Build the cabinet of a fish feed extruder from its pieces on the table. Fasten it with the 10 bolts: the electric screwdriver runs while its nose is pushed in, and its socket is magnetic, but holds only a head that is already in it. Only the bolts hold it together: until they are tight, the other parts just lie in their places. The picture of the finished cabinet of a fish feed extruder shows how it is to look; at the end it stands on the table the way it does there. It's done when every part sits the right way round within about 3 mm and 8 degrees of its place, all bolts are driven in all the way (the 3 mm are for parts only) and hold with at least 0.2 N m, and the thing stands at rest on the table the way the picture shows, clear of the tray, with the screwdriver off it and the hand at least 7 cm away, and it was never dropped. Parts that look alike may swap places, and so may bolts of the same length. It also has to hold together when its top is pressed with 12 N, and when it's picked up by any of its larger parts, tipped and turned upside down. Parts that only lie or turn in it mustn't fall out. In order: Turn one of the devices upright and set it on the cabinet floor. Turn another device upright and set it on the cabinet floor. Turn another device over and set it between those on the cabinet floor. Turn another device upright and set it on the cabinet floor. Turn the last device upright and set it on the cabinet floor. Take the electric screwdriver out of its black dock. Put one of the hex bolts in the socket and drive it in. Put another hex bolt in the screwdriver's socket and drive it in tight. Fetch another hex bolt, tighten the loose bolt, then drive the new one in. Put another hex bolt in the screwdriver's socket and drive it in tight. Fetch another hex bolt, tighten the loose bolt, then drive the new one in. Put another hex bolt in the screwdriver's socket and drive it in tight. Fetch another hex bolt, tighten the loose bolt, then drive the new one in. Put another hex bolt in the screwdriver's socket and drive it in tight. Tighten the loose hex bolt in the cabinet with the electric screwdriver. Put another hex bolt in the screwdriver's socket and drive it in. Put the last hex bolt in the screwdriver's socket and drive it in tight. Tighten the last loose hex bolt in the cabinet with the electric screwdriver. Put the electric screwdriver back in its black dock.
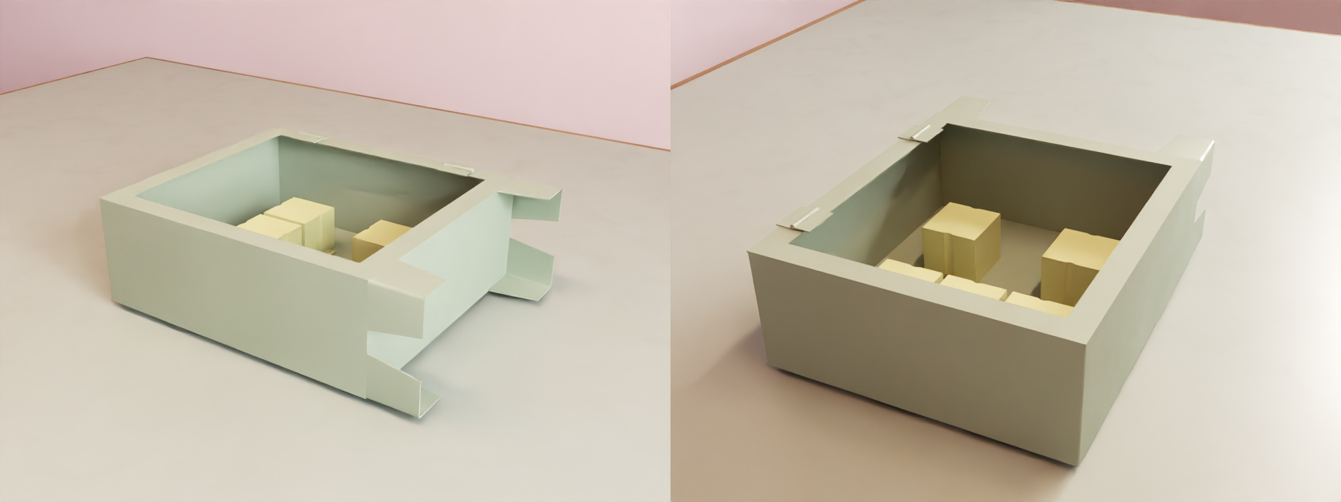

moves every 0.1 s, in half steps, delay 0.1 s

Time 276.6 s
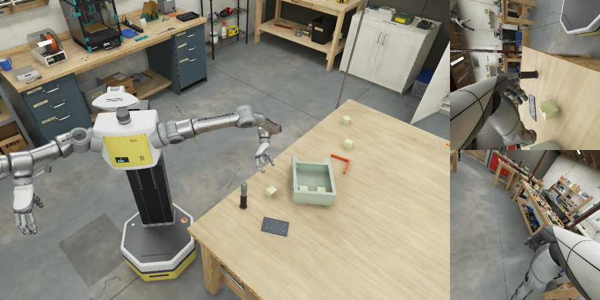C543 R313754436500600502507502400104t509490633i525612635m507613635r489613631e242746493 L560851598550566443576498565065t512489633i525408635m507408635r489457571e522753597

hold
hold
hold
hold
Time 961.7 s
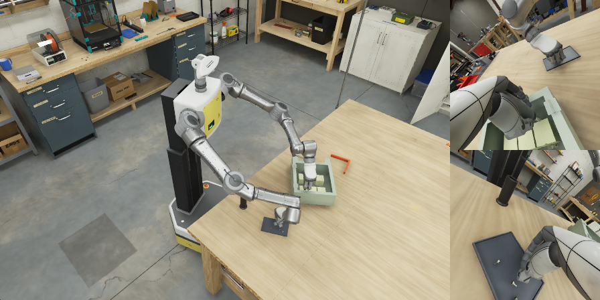C543 R572882518500600497480503598000t519544622i520556623m507548569r489546561e506798519 L612854565502600508494492599021t515469633i527432634m508431634r489454560e580795668

Lt495466486
Lt496466486
Lt496466486
Lt496466486
Lt496466486
Lt496466486
Lt496466486
Lt496466486
Lt496466486
Lt496466486
Lt496466486
Lt496466486
Lt496466486
Lt496466486
Lt496466486
Lt496466486
Lt496466486
Lt496466486
Lt496466486
Lt496466486
Lt496466486
Lt496466486
Lt496466486
Lt496466486
Lt496466486
Lt496466486
Lt496466486
Lt496466486
Lt496466486
Lt496466486
Lt496466486m498517492
R498492504 L500506504t496466486
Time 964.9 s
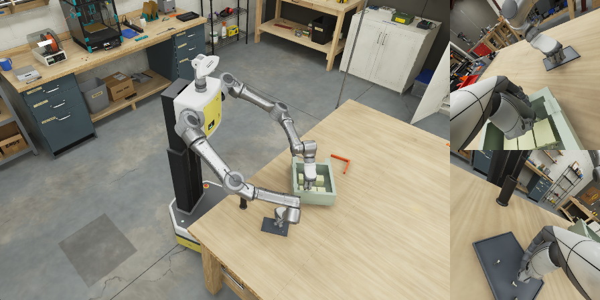C543 R572882518500600497480503598000t519544622i520556623m507548569r489546561e506798519 L612854565502600508494492599021t515469633i527432634m508431634r489454560e580795668

R498486504 L500502504t496466486
R496474500498500500500 L500496504t496466486
R494462498496502502500e491478478 L500490504t496466486
R492452492488504504500 L498480504t496466486
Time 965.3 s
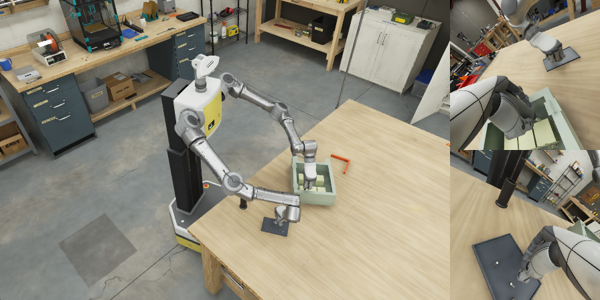C543 R572879518500600496480504598000t519544622i520556623m507548569r489546561e504797517 L612853565501600508494492599021t515469633i527432634m506431633r489454560e580795668

R491448486478506505500 L500468502t496466486
R487450477464510507500 L498452502t496466486
R489458472454514506500 L496446502t496466486e512472498
R495466470448518502500 L498440500t496466486
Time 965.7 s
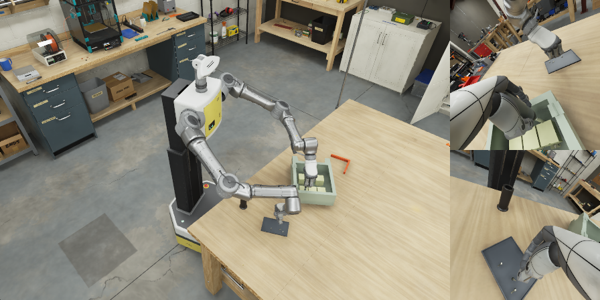C543 R571869513495597477485522596000t519544622i520556623m507548569r489546561e498790509 L612847565502600508494492599021t516469633i527432634m506431634r489454560e581793669

R503472470446520498500 L500432500t496466486
R511472476446522490500 L500426502t496466486
R519474485447520482500 L500422502t496466486
R526474497451520472500 L498418500t496466486
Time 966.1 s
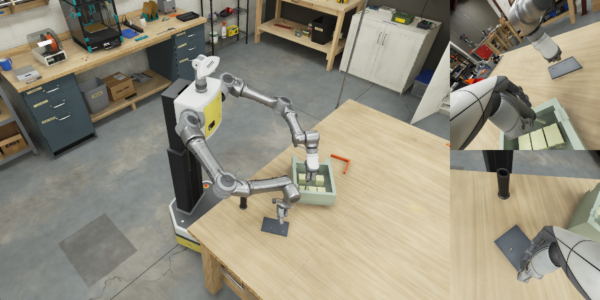C543 R572863505492582443500557582000t519544622i520556623m507548569r489546561e495785504 L613834565502600508494492599021t515469633i527432634m506431634r489454560e584786670

R532474505453518464500 L494416496t496466486
R535474517460518456500 L491418486t496466486
R537474530466516451500 L487422479t496466486
R536474544472512447500 L483426471498502502500t495466486e501454464
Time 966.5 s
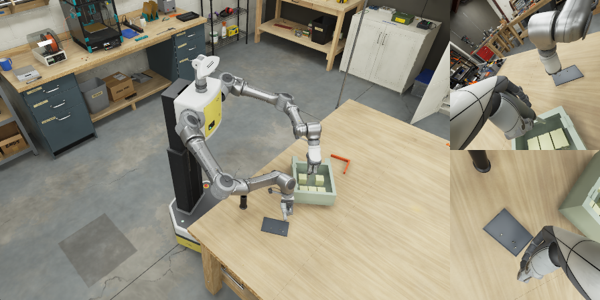C543 R580857505501562421528575559000t519544622i520556623m507548569r489546561e493785503 L612818563502600508494492599021t515469633i527432634m506431634r489454560e586778669

R536474554478510443500 L481426465t495466486
R533476563484506441500 L476430461500502500500t495466486
R529476571488504439500 L470434461500502500500t495466486
R523476581495502438500 L464446456500502500500t495466486
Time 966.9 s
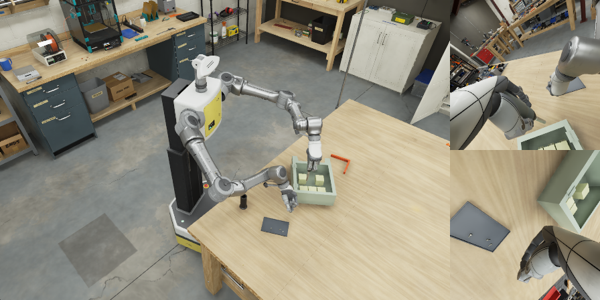C543 R588851516517547413560565547000t519544622i520556623m507548569r489546561e490792505 L608804555501600508495492600021t515469633i527432634m506431634r489454560e586769662

R516476591501498436500 L460460452500504500500t495466486
R510476596505496438500e479570531 L454478446t495466486
R504476598507494438500 L450494444500504498500t495466486
R498478592508492442500 L450510450500504498500t495466486
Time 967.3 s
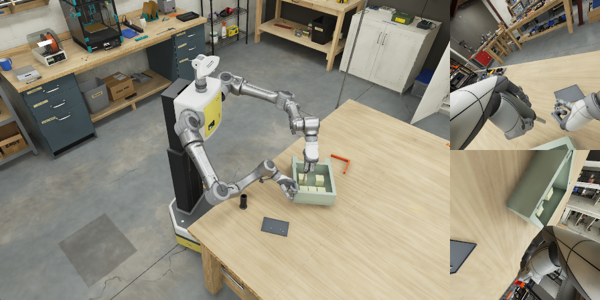C543 R592844534535538414582531548000t519544622i520556622m507548569r489546561e486806510 L599797544501600508497492600021t516469633i527432634m506431634r489454560e583764651

R495482580510490448500 L454516458500504498500t495466486
R500484554508490458500 L463522468t495466486
R509486526505492468500 L473522479500502500500t495466486
R518488497503496482500e498500500 L482522491t495466486
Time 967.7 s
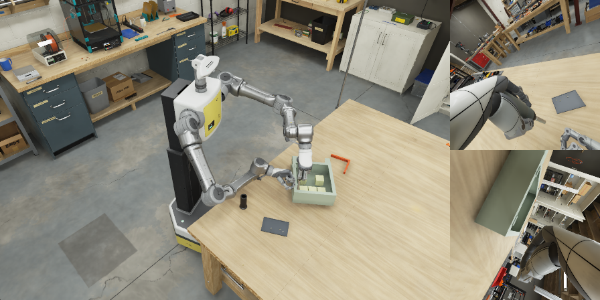C543 R592840548552529420584499554000t519544622i520556622m507548569r489546561e480818516 L591801535502600509499491600021t516469633i527432634m506431634r489454560e579765643

R523490479500498492500 L492514498t495466486
R519490477 L496506502t494466486
R513494483 L498500504t494466486
R506494490 Lt494466486
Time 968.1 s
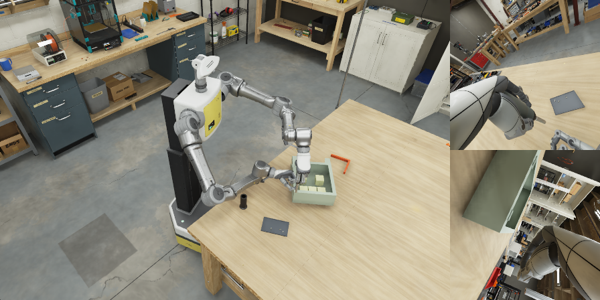C543 R596838544554527421583494555000t519544622i520556622m507548569r489546561e480817516 L590805534502600509500491600021t516469633i527432634m506431634r489454560e578767641

Lt494466486
Lt494466486
Lt494466486
Lt494466486
Lt494466486
Lt494466486i497515495
Lt494466486
Lt494466486
Lt494466486
Lt494466486
Lt494466486
Lt494466486
Lt494466486
Lt493466486
Lt493466486
Lt493466486
Lt493466486
Lt493466486
Lt493466486i497515494
Lt493466486
Lt493466486
Lt493466486i496514495
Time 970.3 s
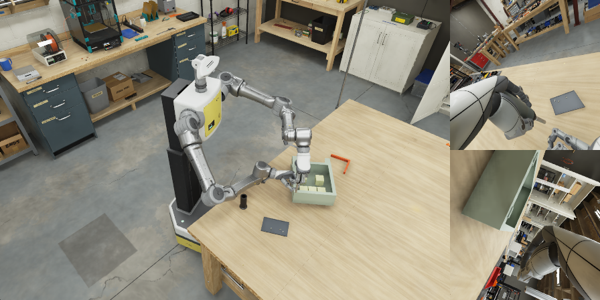C543 R597838543555527421583494555000t519544622i520556622m507548569r489546561e480817515 L590805534502600509500491600021t515469633i527432634m506431634r489454560e578767641

Lt493466486
Lt493466486
Lt493466486i497515494
Lt493466486
Lt493466486
Lt493466486
Lt493466486
Lt493466486
Lt493466486
Lt493466486
Lt493466486
Lt493466486
Lt493466486
Lt493466486
Lt493466486m501517492
Lt493466486
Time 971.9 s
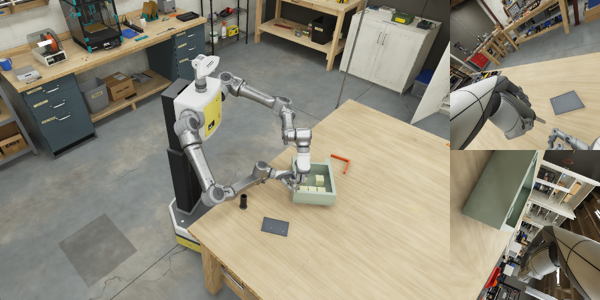C543 R597838543554527421583494555000t519544622i520556622m507548569r489546561e480817515 L590805534502600509500491600021t515469633i526432634m506431634r489454560e578767641

Lt493466485m500516492
Lt493466486
Lt493466486
Lt493466486
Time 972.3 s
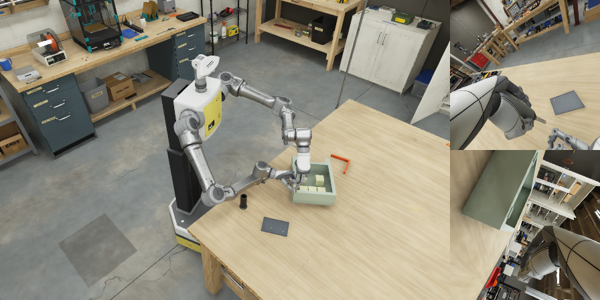C543 R597838543555527421583494555000t519544622i520556622m507548569r489546561e480817515 L590805534502600509500491600021t515469633i527432634m507431634r489454560e578767641

Lt493466486
Lt493466486
Lt493466486
Lt493466486
Lt493466486
Lt493466486
Lt493466486
Lt493466486
Lt493466486
Lt493466486
Rt500504499 Lt493466486
Lt493466486
Lt493466486
Lt493466486
Lt493466486
Lt493466486
Lt493466486
Lt493466486
Lt493466486
Lt493466486
Lt493466486
Lt493466486
Lt493466486
Lt493466486
Lt493466486
Lt493466486
Lt493466486
Lt493466486
Lt493466486
Lt493466486
Lt493466486
Lt493466486i497514495
Lt493466486
Lt493466486
Lt493466486
Lt493466486
Lt493466486
Lt493466486
Lt493466486
Lt493466486
Lt493466486
Lt493466486
Rt500503498 Lt493466486
Lt493466486
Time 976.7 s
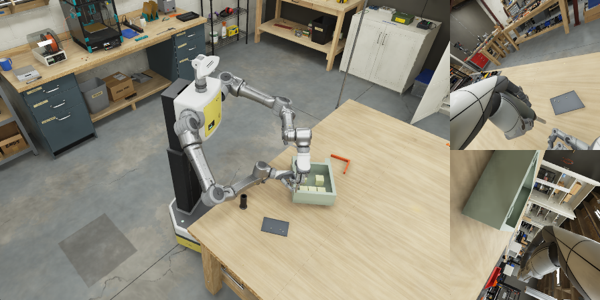C543 R597838543554527421583494555000t519544622i520556623m507548569r489546561e480817515 L590805534502600509500491600021t515469633i527432634m507431634r489454560e578767641

Lt493466486
Rt500504499 Lt493466486
Rt500504499 Lt493466486
Rt500504499 Lt493466486
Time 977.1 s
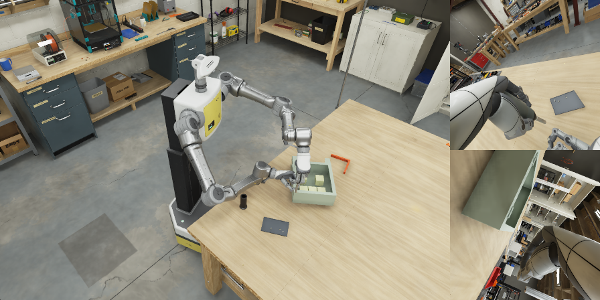C543 R597838543555527421583494555000t519544622i520556622m507548569r489546561e480817515 L590805534502600509500491600021t515469633i527432634m507431634r489454560e578767641

Rt500504498 Lt493466486
Rt500503498 Lt493466486
Rt500503498 Lt493466486
Rt500504499 Lt493466486
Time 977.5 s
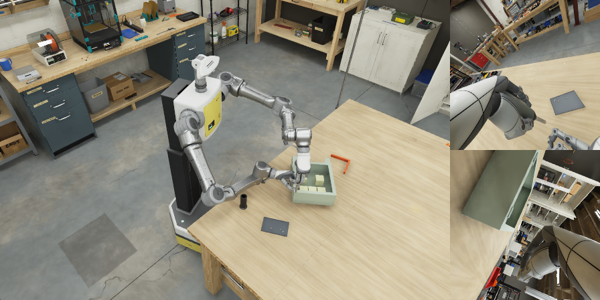C543 R597838543555527421583494555000t519544622i520556622m507548569r489546561e480817515 L590805534502600509500491600021t515469633i527432634m507431634r489454560e578767641

Rt500504499 Lt493466486
Rt500504499 Lt493466486
Rt500503498 Lt493466486
Rt500503498 Lt493466486
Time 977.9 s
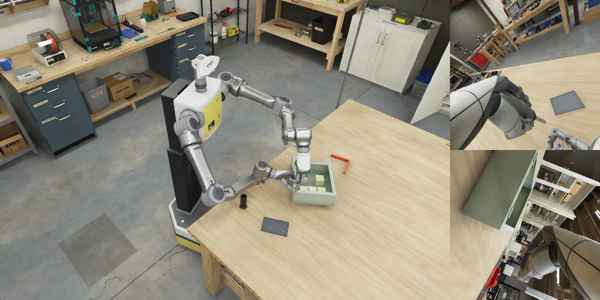C543 R597838543554527421583494555000t519545622i520556623m507548569r489546561e480817515 L590805534502600509500491600021t515469633i527432634m507431634r489454560e578767641

Rt500503498 Lt493466486
Rt500504499 Lt493466486
Rt500504499 Lt493466486
Rt500504499 Lt493466486
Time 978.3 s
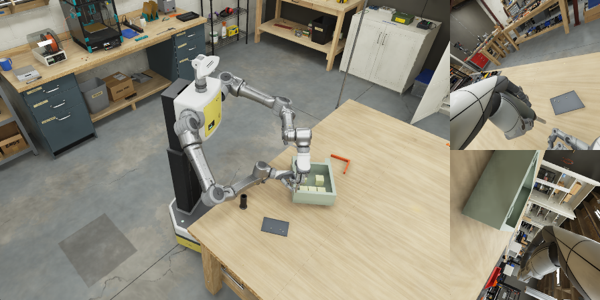C543 R597838543555527421583494555000t519544622i520556622m507548569r489546561e480817515 L590805534502600509500491600021t515469633i527432634m507431634r489454560e578767641

Rt500503498 Lt493466486
Rt500503498 Lt493466486
Rt500503498 Lt493466486
Rt500504499 Lt493466486
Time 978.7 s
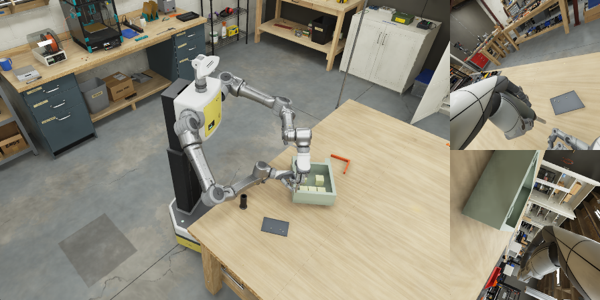C543 R597838543555527421583494555000t519544622i520556622m507548569r489546561e480817515 L590805534502600509500491600021t515469633i527432634m507431634r489454560e578767641

Rt500504499 Lt493466486
Rt500504499 Lt493466486
Rt500504498 Lt493466486
Rt500503498 Lt493466486
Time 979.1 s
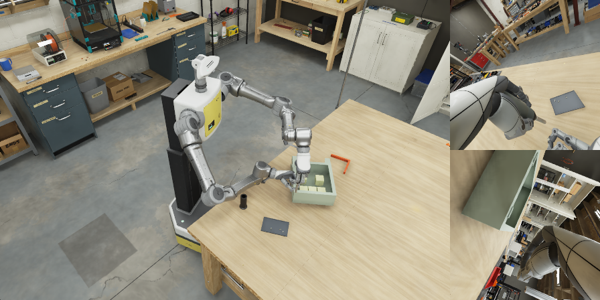C543 R597838543554527421583494555000t519545622i520556623m507548569r489546561e480817515 L590805534502600509500491600021t515469633i527432634m507431634r489454560e578767641

Rt500503498 Lt493466486
Rt500504499 Lt493466486m499517492
Rt500504499 Lt493466486
Rt500504499 Lt493466486
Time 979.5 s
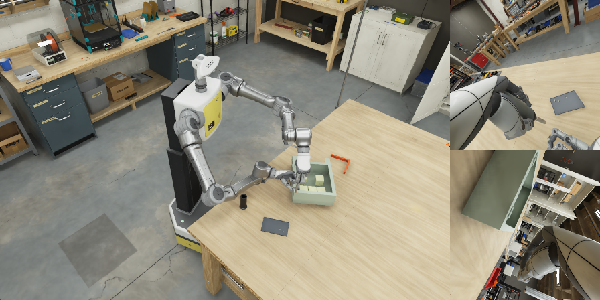C543 R597838543555527421583494555000t519544622i520556623m507548569r489546561e480817515 L590805534502600509500491600021t515469633i527432634m507431634r489454560e578767641

Rt500503498 Lt493466486
Rt500503498 Lt493466486
Rt500503498 Lt493466486
Rt500504499 Lt493466486
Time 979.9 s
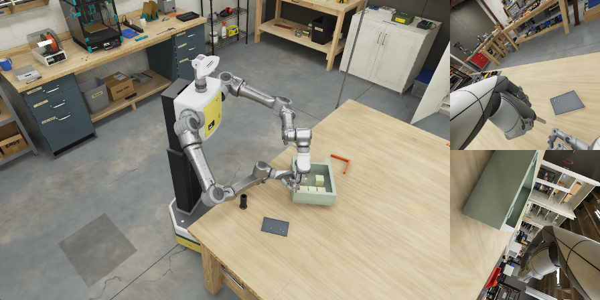C543 R597838543555527421583494555000t519544622i520556622m507548569r489546561e480817515 L590805534502600509500491600021t515469633i527432634m507431634r489454560e578767641

Rt500504499 Lt493466486
Rt500504499 Lt493466486
Rt500503498 Lt493466486
Rt500503498 Lt493466486
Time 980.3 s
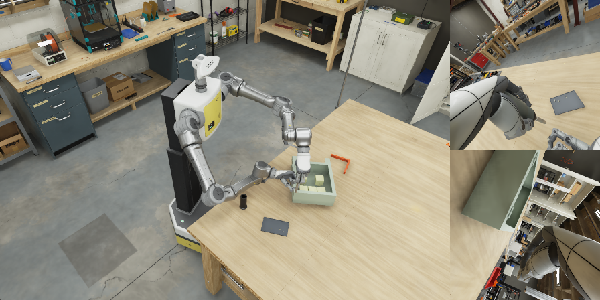C543 R597838543554527421583494555000t519545622i520556623m507548569r489546561e480817515 L590805534502600509500491600021t515469633i527432634m507431634r489454560e578767641

Rt500503498 Lt493466486
R498498502t500504499 L498496504500502500500t493466486
R494498494t500504499 L498496504500512500500t493466486
R489496486t500504499 L498494504500526498500t493466486
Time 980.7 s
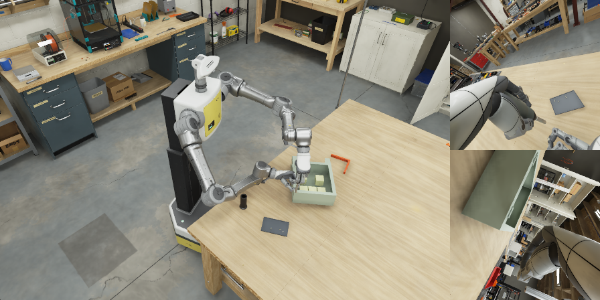C543 R597838543555527421583494555000t519544622i520556622m507548569r489546561e480817515 L590805534502600509501491600021t515469633i527432634m507431634r489454560e578767641

R483494475t500504498 L498494504500540500500t493466486
R481494469t500503498 L496494504500546500500t493466486
R483492469t500503498 L496494504500542500500t493466486
R485490473t500504499e487484479 L496494504500532500500t493466486
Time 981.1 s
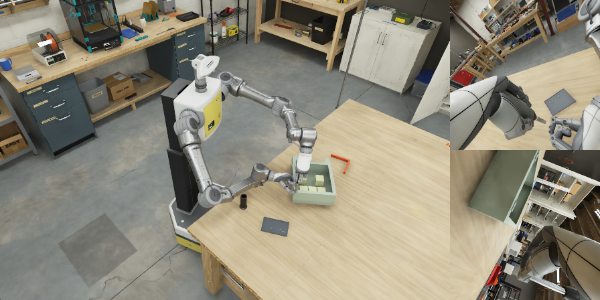C543 R594837537555527421583494555000t519544622i520556622m507548569r489546561e476815512 L590805535505600508529491595021t515469633i527432634m507431634r489454560e577766639

R491490486t500504499 L498496504500518500500t493466486
R496490494t500504499 Lt493466486
R500492502t500503498 Lt493466486
Rt500503498 Lt493466486
